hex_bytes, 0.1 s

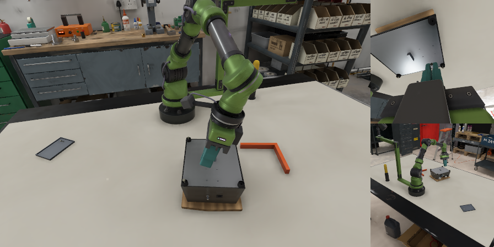R 39 357 368, -28 96 3, -16 -2 -99, 6. Camera 505, -2 56 83, 100 4 0

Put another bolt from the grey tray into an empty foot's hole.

90E84879D7E7851794FF8
